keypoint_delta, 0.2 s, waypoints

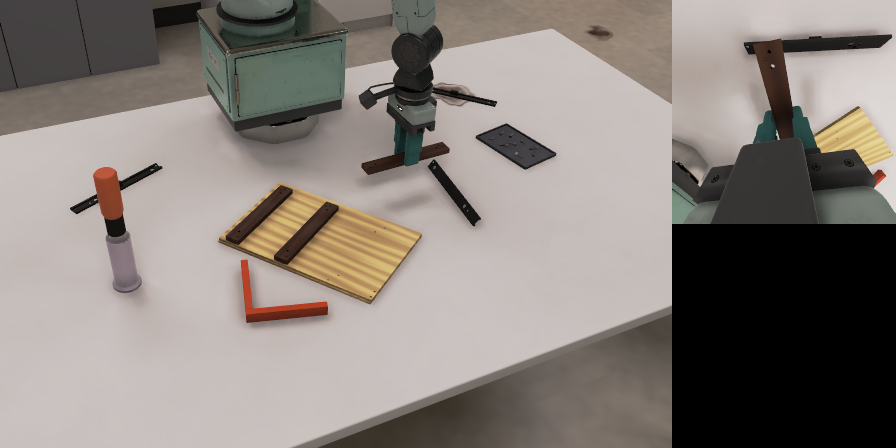R 155 802 1219, 0 100 0, 45 0 -89, 26. Camera 884, 1 63 78, 100 -2 0

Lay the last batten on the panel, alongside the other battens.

R467501457509500475490500524
